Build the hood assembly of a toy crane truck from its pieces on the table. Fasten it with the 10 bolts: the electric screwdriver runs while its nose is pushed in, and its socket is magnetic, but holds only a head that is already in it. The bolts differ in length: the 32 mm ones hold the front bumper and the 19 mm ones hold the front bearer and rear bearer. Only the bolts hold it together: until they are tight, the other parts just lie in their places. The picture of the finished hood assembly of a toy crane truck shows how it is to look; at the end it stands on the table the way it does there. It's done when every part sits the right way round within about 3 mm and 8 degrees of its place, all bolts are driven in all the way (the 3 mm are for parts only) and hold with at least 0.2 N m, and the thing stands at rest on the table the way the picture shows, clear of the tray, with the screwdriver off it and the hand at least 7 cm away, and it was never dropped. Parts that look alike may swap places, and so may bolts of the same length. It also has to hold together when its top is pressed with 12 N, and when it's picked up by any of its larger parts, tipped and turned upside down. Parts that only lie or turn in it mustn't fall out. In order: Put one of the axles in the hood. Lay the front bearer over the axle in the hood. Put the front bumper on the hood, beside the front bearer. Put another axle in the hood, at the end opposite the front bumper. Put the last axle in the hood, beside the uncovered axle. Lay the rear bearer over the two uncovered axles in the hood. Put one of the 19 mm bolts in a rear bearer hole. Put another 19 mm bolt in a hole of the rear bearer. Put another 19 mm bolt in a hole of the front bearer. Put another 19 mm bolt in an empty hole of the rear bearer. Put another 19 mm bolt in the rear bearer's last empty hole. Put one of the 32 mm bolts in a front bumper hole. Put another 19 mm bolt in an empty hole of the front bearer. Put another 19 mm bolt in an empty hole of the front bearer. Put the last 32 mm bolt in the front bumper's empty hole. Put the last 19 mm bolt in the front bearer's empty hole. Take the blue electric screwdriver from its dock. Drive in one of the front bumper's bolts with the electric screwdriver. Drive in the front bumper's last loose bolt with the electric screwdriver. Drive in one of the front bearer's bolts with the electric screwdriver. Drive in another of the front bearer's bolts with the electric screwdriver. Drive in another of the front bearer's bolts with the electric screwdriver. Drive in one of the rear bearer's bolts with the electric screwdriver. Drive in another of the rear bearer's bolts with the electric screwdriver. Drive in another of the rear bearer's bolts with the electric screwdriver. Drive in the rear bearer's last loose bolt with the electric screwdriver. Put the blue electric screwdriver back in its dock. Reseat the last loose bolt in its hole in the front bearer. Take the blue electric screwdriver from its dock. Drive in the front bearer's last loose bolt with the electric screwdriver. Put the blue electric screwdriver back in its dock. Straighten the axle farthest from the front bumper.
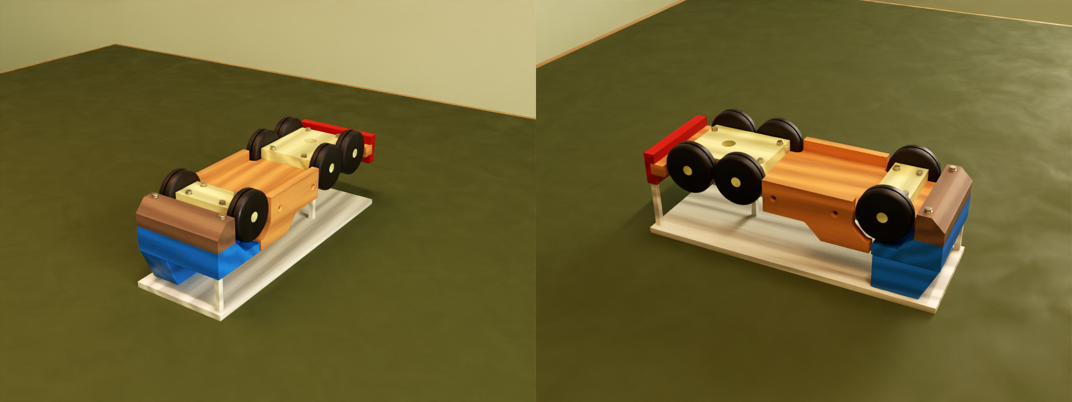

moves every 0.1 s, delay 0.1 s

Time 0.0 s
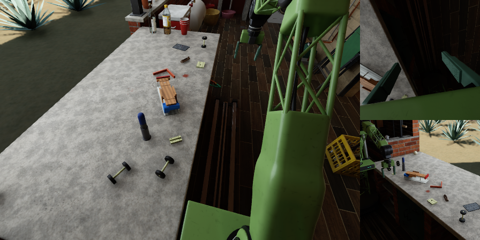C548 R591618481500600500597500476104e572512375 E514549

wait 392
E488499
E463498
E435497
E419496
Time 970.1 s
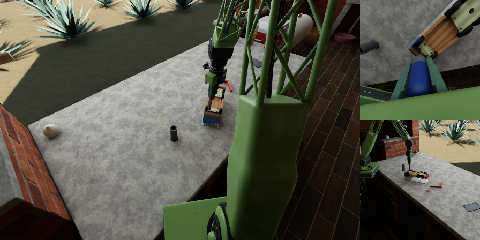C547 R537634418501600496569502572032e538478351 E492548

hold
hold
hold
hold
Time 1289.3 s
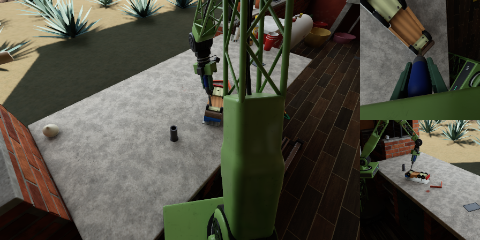C547 R533631428524594476568466435033e528487365 E492548

hold
hold
hold
hold
hold
hold
R500499500
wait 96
R499496499
R498492499501499500500
R493488495502494502500
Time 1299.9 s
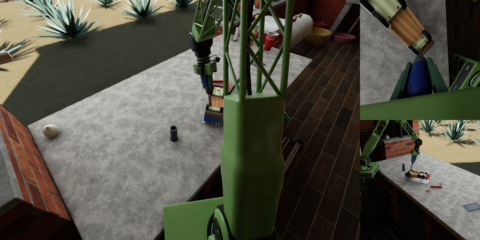C547 R532629428524594477569467436033e528486364 E492548

R487484489502489505500
R480483481501482507500
R474485476501476509500
R470487472500473510500
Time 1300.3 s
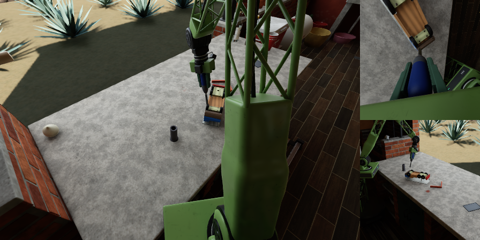C547 R523623419519597486588477459033e526479351 E492548

R469489470500471510500
R468492471500470509500
R467493471501470508500
R468495471501470507500
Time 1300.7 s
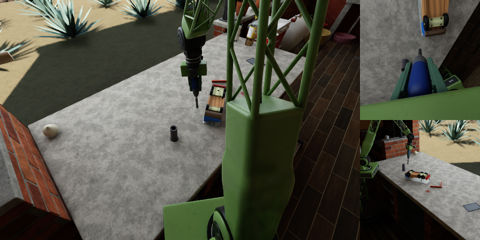C547 R509620406511599494599489503033e523472336 E492548

R468496471501470507500
R468498471501470507500
R469500471501470506500
R471502473501472505500
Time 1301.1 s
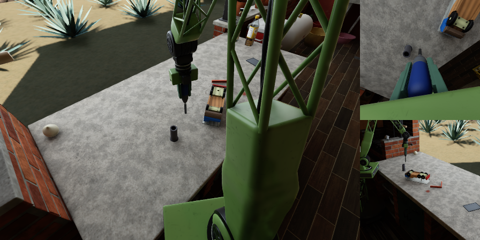C547 R497619395505600498591497542033e520469325 E492548

R473504476501474504500
R479507480501478503500
R484510485500484502500
R491513491499491501500
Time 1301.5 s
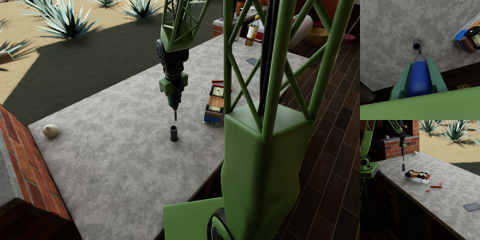C547 R487623385500600500571500570033e517468321 E492548

R496515496
R499513499499499500500
R500507500
R500503500
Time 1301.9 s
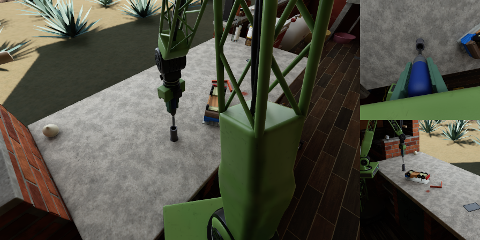C547 R486628384500600499570501572033e514470325 E492548

hold
hold
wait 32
R500503501
R500508501
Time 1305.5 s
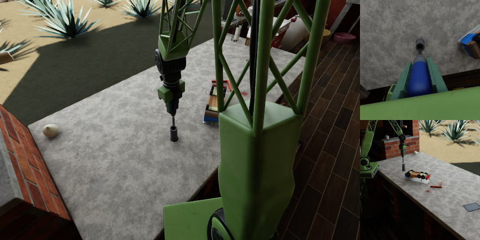C547 R486630385500600499570501572033e514470326 E492548

R499512501
R499514500
R499516500
R500518500
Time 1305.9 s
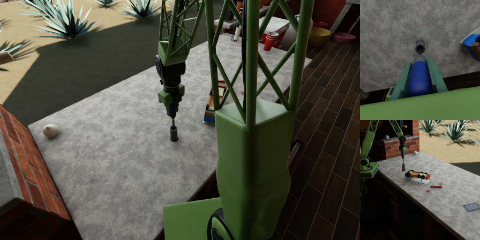C547 R486637385500600499570501572033e511473332 E492548

R500522500
R500525501
R500527500
R500526500
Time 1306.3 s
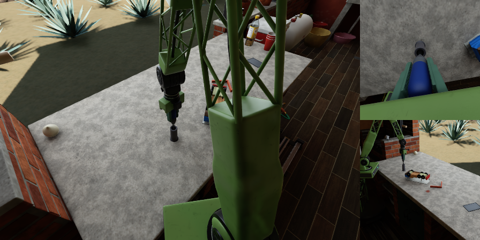C547 R486648385500600499570501572033e506478342 E492548

R500522500
R501518500
R501511499
R500507500
